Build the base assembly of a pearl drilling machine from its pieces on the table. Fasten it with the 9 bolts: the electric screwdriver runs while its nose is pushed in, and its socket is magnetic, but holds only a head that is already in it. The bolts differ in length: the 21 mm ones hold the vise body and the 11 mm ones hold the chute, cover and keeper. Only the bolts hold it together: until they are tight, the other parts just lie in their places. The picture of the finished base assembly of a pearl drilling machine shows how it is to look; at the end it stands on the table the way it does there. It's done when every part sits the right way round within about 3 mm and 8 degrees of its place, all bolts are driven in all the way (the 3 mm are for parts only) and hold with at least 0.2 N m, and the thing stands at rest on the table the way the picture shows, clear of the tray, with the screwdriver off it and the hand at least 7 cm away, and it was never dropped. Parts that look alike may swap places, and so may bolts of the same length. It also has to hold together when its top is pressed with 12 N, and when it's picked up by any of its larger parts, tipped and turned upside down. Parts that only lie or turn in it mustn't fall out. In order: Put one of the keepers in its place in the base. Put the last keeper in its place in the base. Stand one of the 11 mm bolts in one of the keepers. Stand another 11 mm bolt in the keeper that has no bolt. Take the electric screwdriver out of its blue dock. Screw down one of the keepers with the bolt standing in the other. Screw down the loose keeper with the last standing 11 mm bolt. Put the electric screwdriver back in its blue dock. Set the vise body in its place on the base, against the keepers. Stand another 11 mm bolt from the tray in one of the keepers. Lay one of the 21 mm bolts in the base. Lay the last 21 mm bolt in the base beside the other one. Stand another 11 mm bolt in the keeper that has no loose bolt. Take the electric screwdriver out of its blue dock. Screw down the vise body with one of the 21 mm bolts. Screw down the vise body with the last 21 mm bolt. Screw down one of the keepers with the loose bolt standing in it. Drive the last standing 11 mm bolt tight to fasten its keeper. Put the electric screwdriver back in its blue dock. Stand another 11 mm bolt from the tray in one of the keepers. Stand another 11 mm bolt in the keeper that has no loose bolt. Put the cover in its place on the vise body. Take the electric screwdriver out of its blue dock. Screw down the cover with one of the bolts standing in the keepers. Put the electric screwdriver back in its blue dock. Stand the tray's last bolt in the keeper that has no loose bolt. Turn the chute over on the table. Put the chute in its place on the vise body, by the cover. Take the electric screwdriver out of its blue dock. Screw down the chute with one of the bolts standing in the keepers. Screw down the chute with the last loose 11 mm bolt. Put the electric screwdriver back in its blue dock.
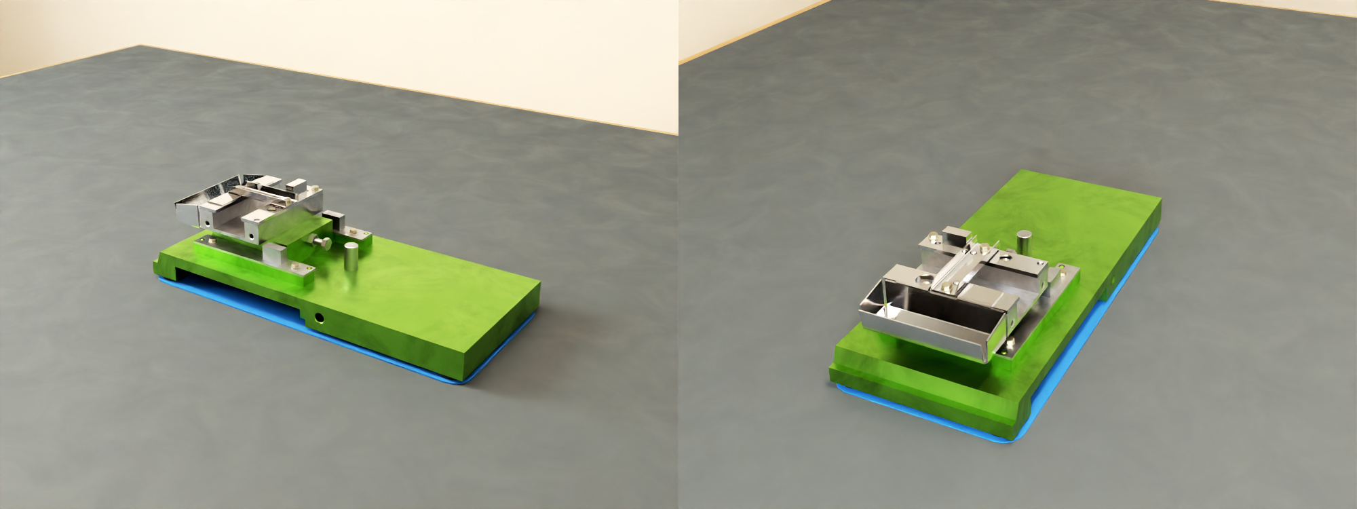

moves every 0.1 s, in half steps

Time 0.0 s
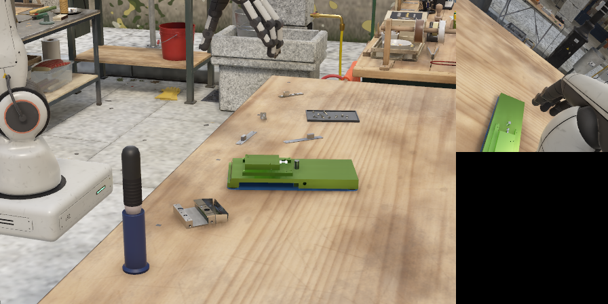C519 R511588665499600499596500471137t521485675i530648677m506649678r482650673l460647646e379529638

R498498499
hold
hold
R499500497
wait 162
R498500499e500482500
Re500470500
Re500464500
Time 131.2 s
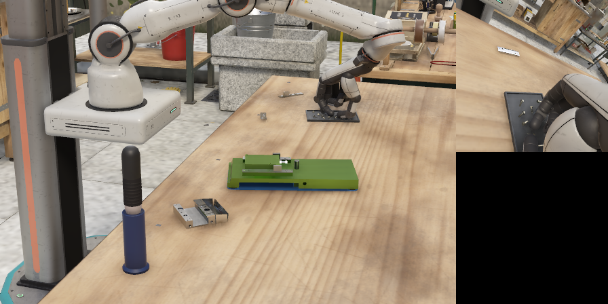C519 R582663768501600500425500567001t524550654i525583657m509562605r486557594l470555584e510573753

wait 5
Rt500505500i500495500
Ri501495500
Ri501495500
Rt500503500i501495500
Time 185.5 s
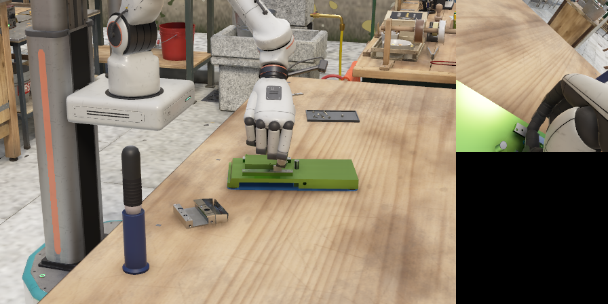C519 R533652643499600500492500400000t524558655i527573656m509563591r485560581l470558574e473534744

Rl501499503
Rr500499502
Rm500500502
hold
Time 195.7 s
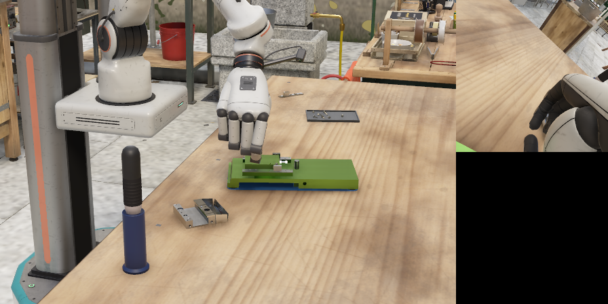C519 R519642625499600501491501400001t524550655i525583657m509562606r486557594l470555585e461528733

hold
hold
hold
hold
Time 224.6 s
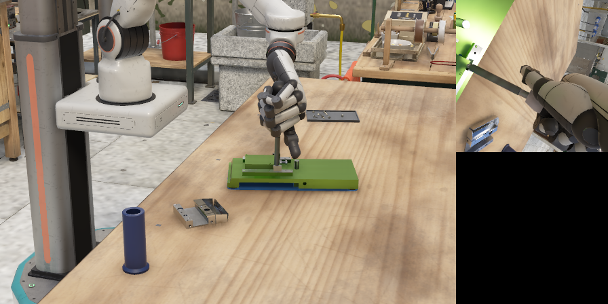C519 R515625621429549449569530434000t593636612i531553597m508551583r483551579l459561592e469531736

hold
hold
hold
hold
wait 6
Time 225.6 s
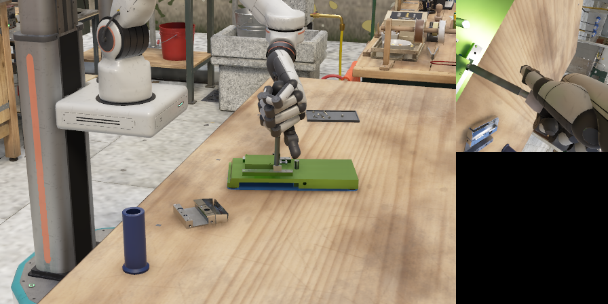C519 R515625621429548449569530434000t593636612i531553597m508551583r483551579l459561592e469531736

hold
hold
hold
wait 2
R501498503
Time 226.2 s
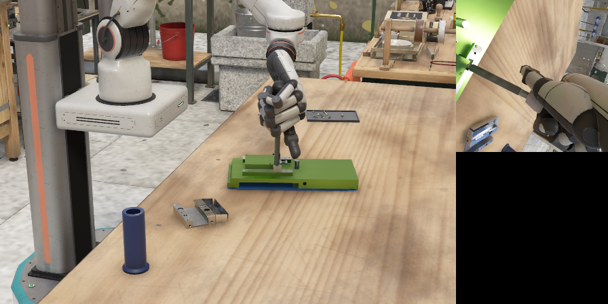C519 R515625621429548449569530434000t593636612i531553597m508551583r483551579l459561592e469531736

hold
R500498504
R500500504
R498498504
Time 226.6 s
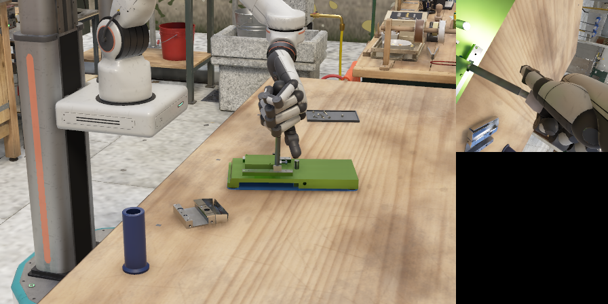C519 R515625621429549449569530434000t593635613i531553597m508551583r483551579l459561592e469531736

R497498503m500501497
R496498505
R496498505
R496498505l500500499
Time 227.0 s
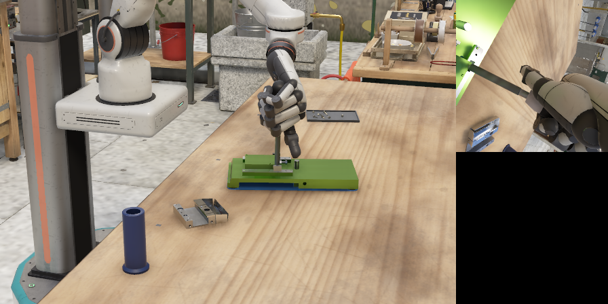C519 R515625621429549449569530434000t593636612i531553597m508551583r483551579l459561592e469530736

hold
R497496503
R498498504
hold
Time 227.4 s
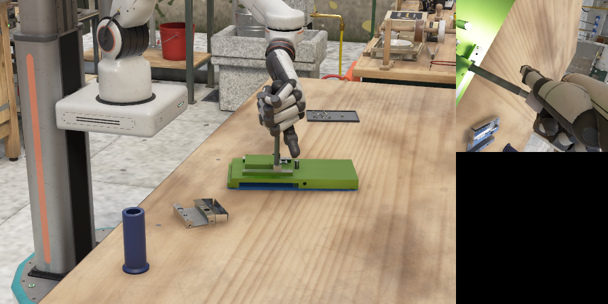C519 R515625622429549449569529433000t593636612i531553597m508551583r483550579l459561592e469530736

hold
R498498504
hold
hold
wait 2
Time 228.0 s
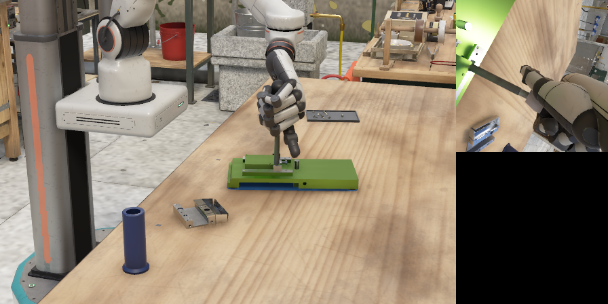C519 R515625622429549449569529433000t593636612i531553597m508551583r483550579l459561592e469530736

hold
R499494508496498500500
R499488519485498500500
R498482530476498501500
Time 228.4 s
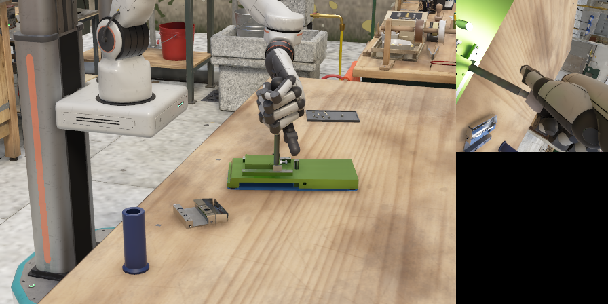C519 R515623624430545445569524431000t593636612i531553597m508551583r483550579l459561592e468529738

R501480533471498501500
R501484533471498503500
R502488531471500503500
R501490533472500504500m500501496
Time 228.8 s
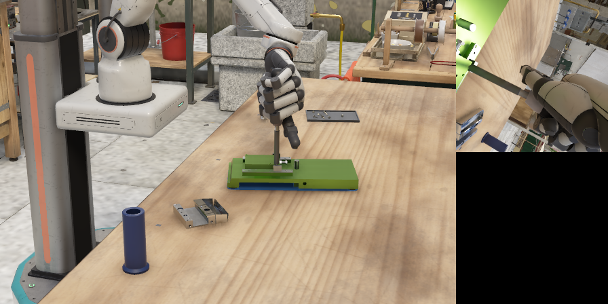C519 R515619630430531436569509428000t593635612i531553597m508551582r483550579l459561592e469528742

R503490534472500504500
R502492527478500501500i500500496
R500494511488500502500l500500499
hold
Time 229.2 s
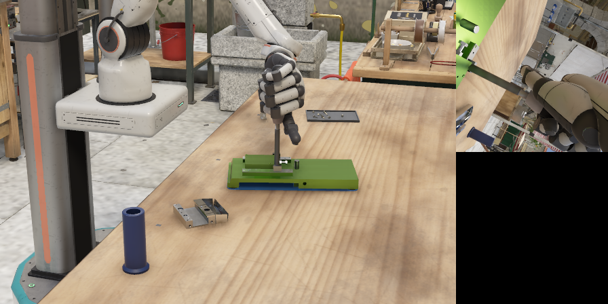C519 R516618634430521432570500428000t593635612i531553597m508551582r483550579l459560592e472529743

R496496498
hold
hold
hold
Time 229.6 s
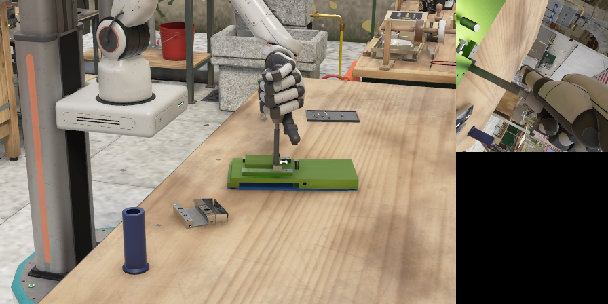C519 R515618633429521432569501428000t593635612i531553596m508551582r483550579l459560592e472529743

hold
hold
hold
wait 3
R499502502
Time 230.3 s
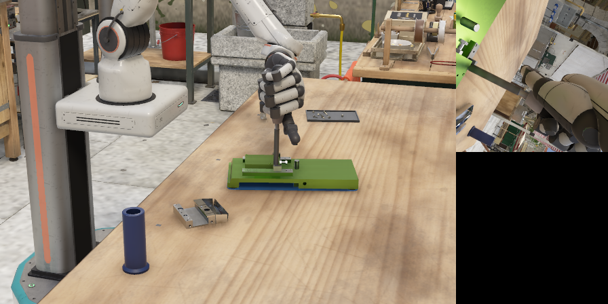C519 R515618633429521432569501428000t593635612i531553596m508551582r483550579l459560592e472529743

R499506502
R498510499
hold
hold
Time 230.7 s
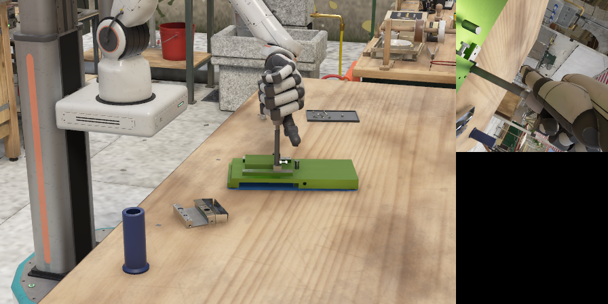C519 R516619633430522432569501428000t593635612i531553596m508551582r483550579l459560592e473529743

R497504501
hold
hold
hold
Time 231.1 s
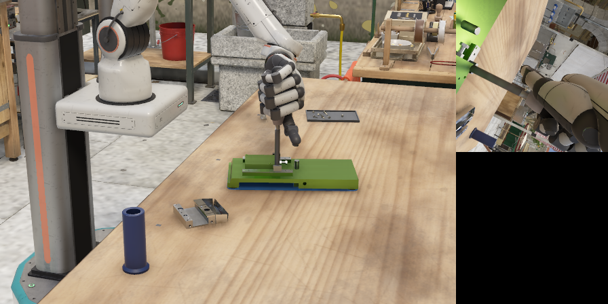C519 R516619633430523433569500428000t593635612i531553596m508551582r483550579l459560592e473529743

hold
hold
Rr500501497
hold
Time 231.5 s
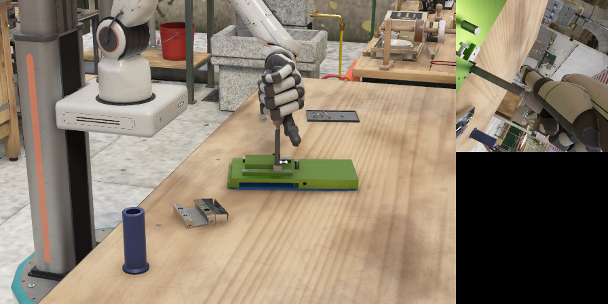C519 R516619633430523433569500428000t593635612i531553596m508551582r484550578l459560592e473529743

hold
R497494501l500500499
R498480499
R499472497i500500496
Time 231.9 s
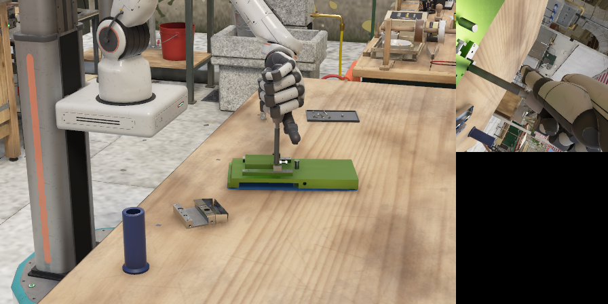C519 R516617633430522432569501428000t593635612i531553596m508551582r484550578l459560591e472529744

R502466496
R501476498
Rl500500499
hold
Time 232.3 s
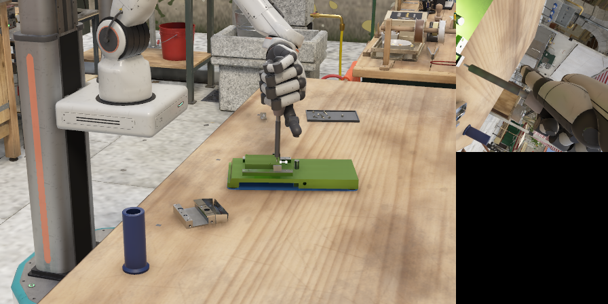C519 R516613633429521432569501428000t593635612i531552596m508551581r484550578l459560591e471528744

R497498501
hold
hold
hold
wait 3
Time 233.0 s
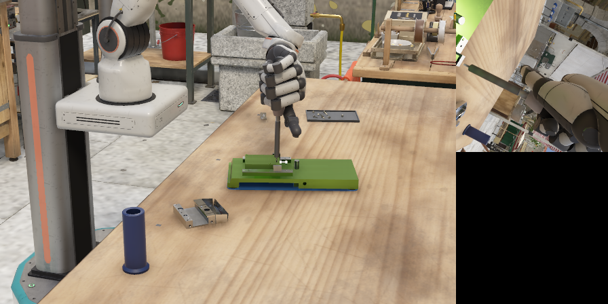C519 R516613633429521432569501428000t593635612i531552596m508551581r484550578l459560591e471528744

hold
hold
hold
hold
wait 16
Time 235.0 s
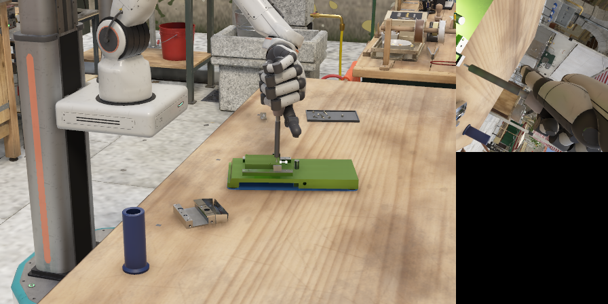C519 R516613633429521432569501428000t593635612i531552596m508551581r484550578l459560591e471528744

R494492504502504496500
R484482513506514496500
R475476522508524497500
R472482525510532496500
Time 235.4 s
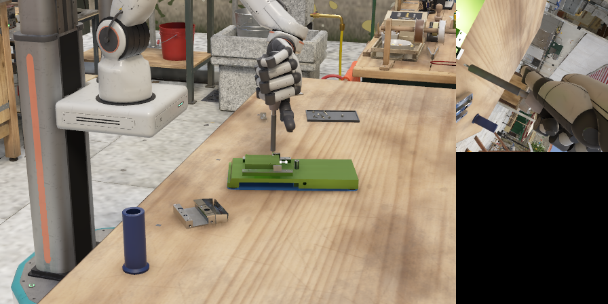C519 R512610636422524442560503420000t593635612i531552596m508551581r484550578l459560591e470527745

R473492523513538495500
R475496524513538495500
R473498528510538496500
R471500529509538493500
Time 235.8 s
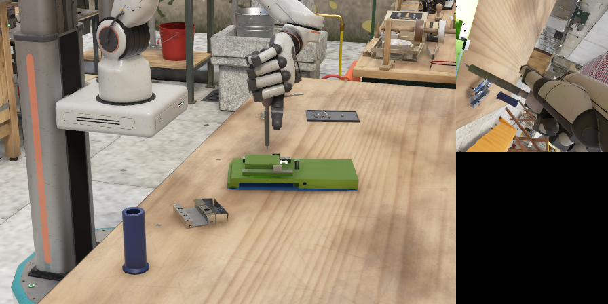C519 R505610643410531468536508407000t593635612i531552596m508551581r484550578l459560591e474530743

R469504528511540494500
R468502530511538494500
R469504533509540493500
R470506535508540490500
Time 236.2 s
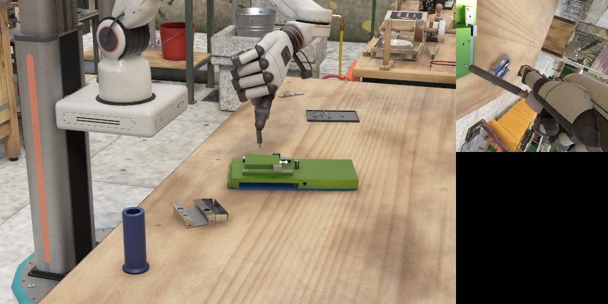C519 R499612651407537497509514401000t593635612i531552596m508551581r484550578l459560591e476533740

R472512536510538491500
R470514540509538493500
R470518540508536492500
R470522540506534492500
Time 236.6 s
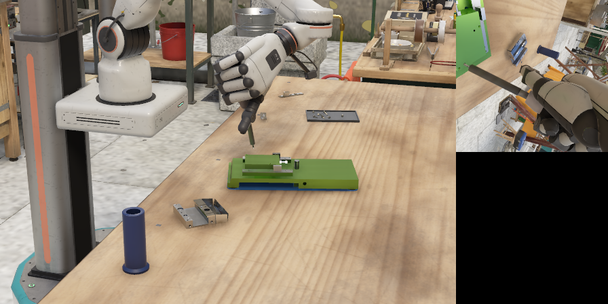C519 R493616661412542523484520403000t593635612i531552596m508551581r484550578l459560591e477535736

R474524535505528493500l500500499
R484526523
R491522511501504498500
hold
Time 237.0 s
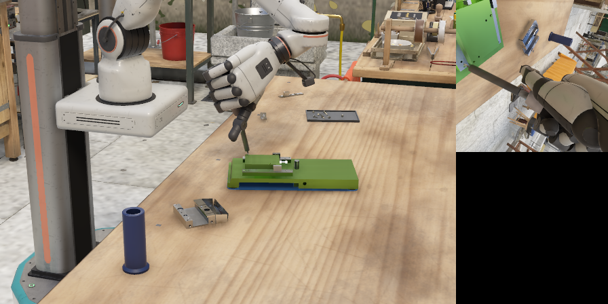C519 R490622666415543532475523406000t593635612i531552596m508551581r484550578l459560591e477536735

hold
R500498500
hold
hold
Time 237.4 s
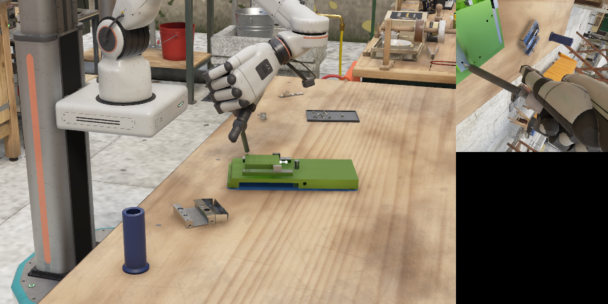C519 R490622666416543532475523406000t593635612i531552596m508551581r484550578l459560591e477536734

R497496501496500498500
hold
hold
hold
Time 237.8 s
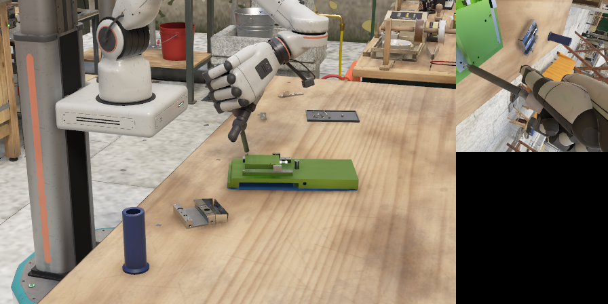C519 R490622666416543532475522406000t593635612i531552596m508551581r484550578l459560591e477536735

hold
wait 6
R500498500
R503498499
R503500499
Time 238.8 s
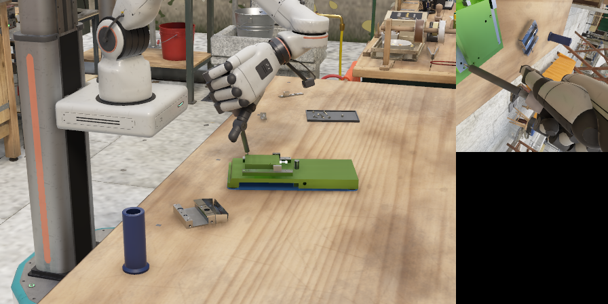C519 R490622666416543532475522406000t593635612i531552596m508551581r484550578l459560591e477536734

R502500501
R500500500
R500500500
hold
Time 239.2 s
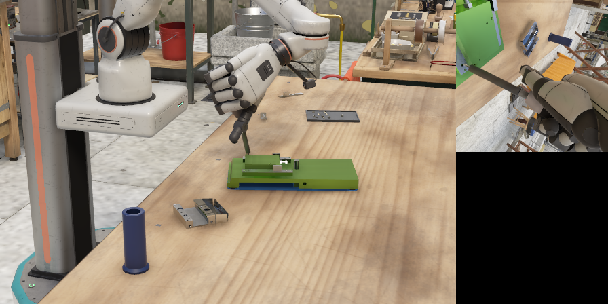C519 R491623666415543532475522406000t593635612i531552596m508551581r484550578l459560591e478537734

R499500502
R499500502
R499502502
hold
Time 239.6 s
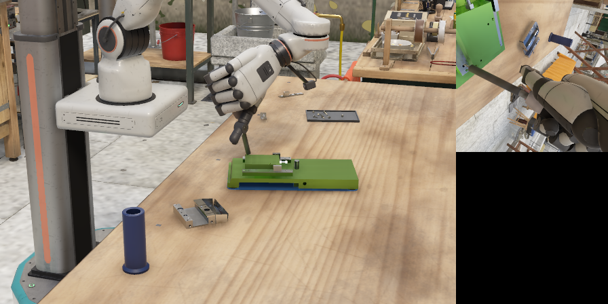C519 R491623666416543532475521406000t593635612i531552596m508551581r484550578l459560591e478537734

R499496502
R497496501
hold
hold
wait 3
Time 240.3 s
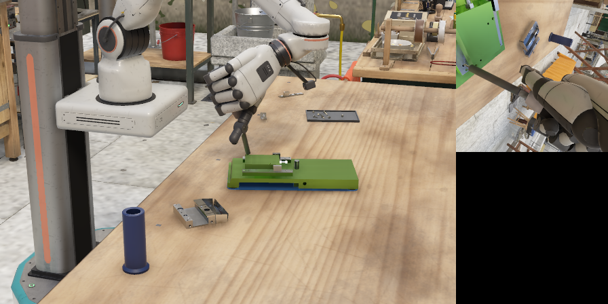C519 R491623666416543532475522406000t593635612i531552596m508551581r484550578l459560591e478537734

hold
hold
hold
hold
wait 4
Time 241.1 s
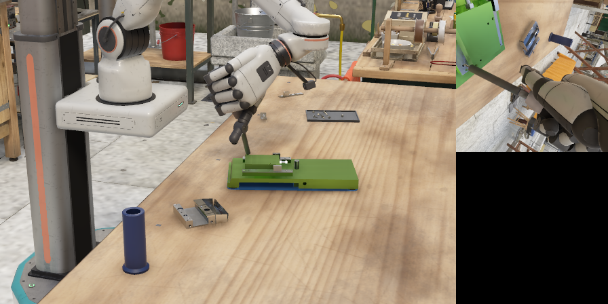C519 R491623666416543532475522406000t593635612i531552596m508551581r484550578l459560591e478537734

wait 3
R499498502
R501498503
R503500503
hold
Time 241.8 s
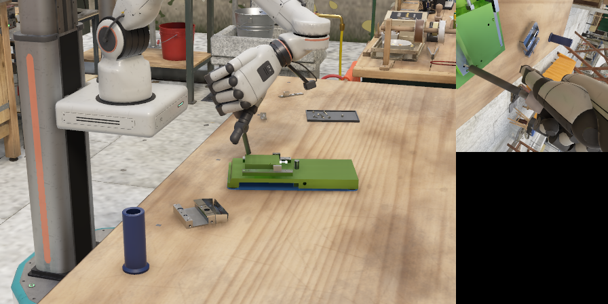C519 R491623666416543532475521406000t593635612i531552596m508551581r484550578l459560591e478537734

R501498503
R501498503
R500498504
R498498504
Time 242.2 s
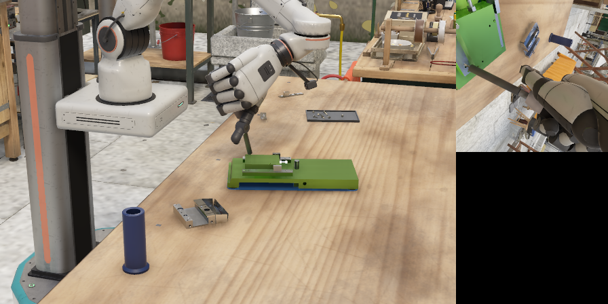C519 R492623666416543532475521406000t593635612i531552596m508551581r484550578l459560591e478537734

R495498502
R495498502
R495498502
hold
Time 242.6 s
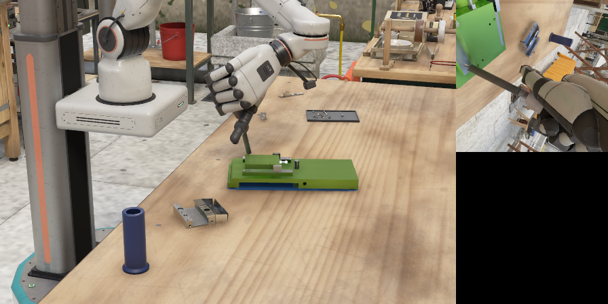C519 R491623667416543532475522406000t593635612i531552596m508551581r484550578l459560591e478537734

R496498500
hold
R496498500
R496500500
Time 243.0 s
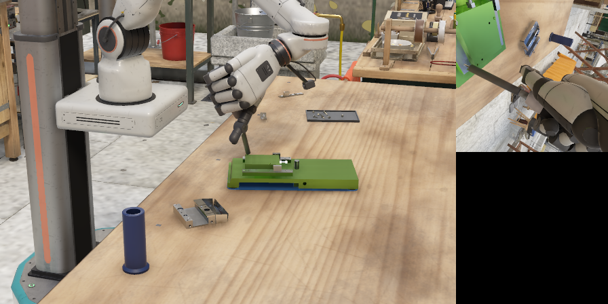C519 R491623666416543532475522406000t594635612i531552596m508551581r484550578l459560591e478536734

hold
R498498499
R496498498
hold
